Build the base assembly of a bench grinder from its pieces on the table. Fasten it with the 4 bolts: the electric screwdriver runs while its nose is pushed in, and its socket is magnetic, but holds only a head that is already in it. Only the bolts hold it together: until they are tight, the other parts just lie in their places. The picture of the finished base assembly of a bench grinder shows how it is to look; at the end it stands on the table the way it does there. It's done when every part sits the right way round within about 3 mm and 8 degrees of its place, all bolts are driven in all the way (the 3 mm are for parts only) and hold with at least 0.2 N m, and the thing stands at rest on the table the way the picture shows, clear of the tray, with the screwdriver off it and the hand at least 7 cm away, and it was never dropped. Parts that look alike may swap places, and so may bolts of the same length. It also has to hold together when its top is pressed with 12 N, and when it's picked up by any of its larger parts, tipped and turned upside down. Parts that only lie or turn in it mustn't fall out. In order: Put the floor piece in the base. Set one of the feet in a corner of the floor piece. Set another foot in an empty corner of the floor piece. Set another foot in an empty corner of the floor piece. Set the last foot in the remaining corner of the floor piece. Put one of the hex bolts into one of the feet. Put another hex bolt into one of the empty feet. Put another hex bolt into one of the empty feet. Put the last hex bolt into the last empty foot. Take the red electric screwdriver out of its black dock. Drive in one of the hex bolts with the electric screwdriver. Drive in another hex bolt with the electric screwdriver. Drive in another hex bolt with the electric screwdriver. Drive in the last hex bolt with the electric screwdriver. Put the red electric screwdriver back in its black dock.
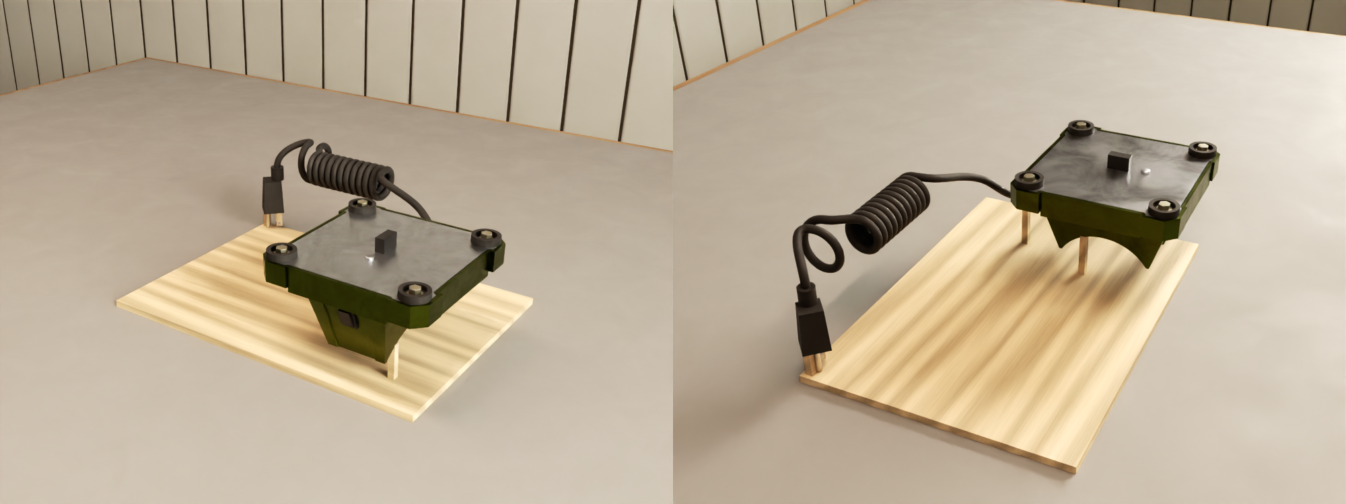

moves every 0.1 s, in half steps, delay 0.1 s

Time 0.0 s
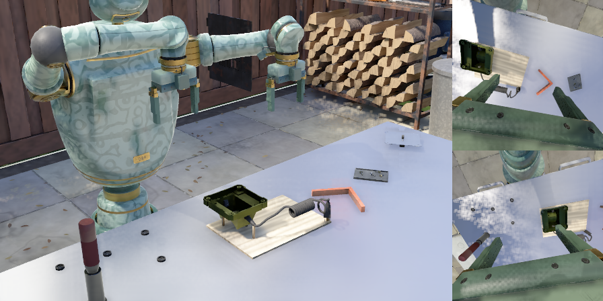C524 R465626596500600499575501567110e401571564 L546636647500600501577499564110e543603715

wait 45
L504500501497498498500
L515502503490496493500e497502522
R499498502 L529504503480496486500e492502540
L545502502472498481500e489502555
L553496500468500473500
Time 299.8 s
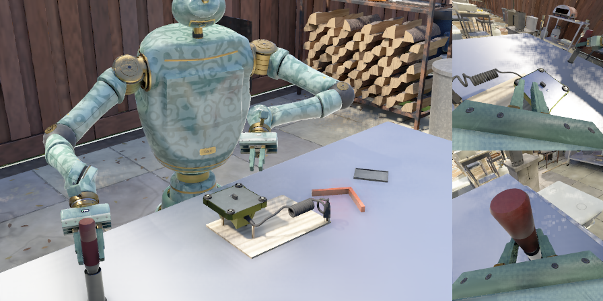C524 R423682515523558422405497470036e378653625 L517675617488535407401506515015e593644693

L499478502
L499464502
L502458501
L500460500
L499466502
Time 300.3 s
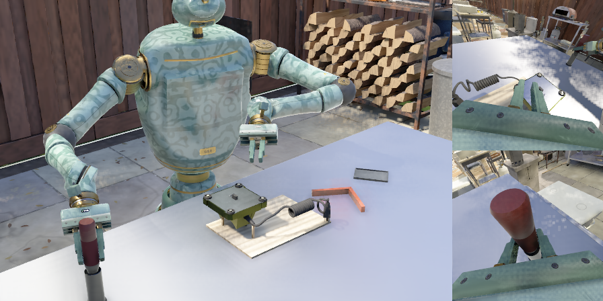C524 R423682515523558422405497470036e378653625 L517666617488535407401506515015e594640692

L499474502
L501484503
L501492503
hold
hold
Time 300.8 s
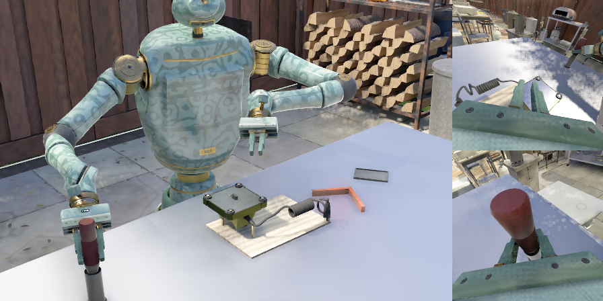C524 R423682515523558422405497470036e378653625 L517663617488535407401506515015e594638691

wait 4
R502500504500500500526
hold
hold
L500498500
R498496503
R495490507
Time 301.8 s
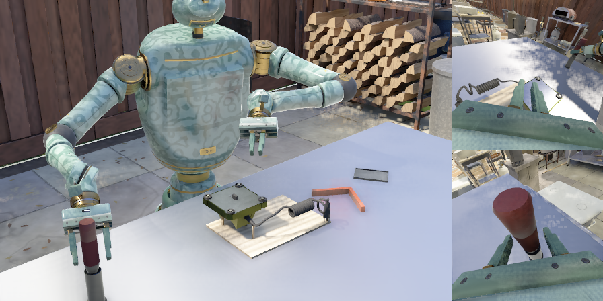C524 R423682515523558422405497470062e378653625 L517663617488535407401506515015e594638691

R494484515
R492476526
R492470533
R489466534
R491468530
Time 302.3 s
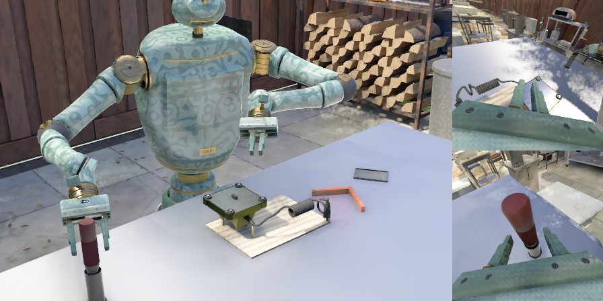C524 R422677521523557421405497470062e371649629 L517662617488535407401506515015e594637691

R492476526
R494482520
R495488514
R497490508
hold
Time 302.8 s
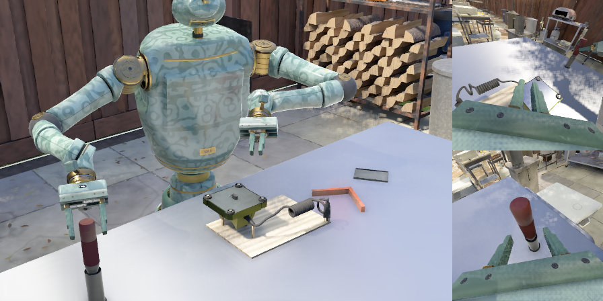C524 R420671527523558422405497470062e366646631 L517662617488535407401506515015e594637691

hold
hold
hold
hold
hold
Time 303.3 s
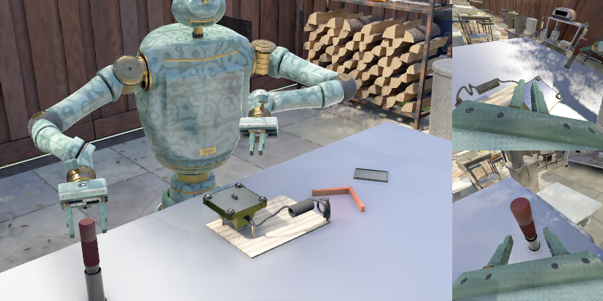C524 R420671527523558422405497470062e366646631 L517662617488535407401506515015e594637691

hold
hold
hold
hold
hold
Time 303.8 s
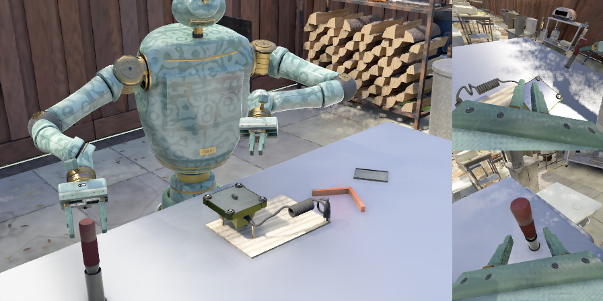C524 R420671527523558422405497470062e366646631 L517662617488535407401506515015e594637691

done
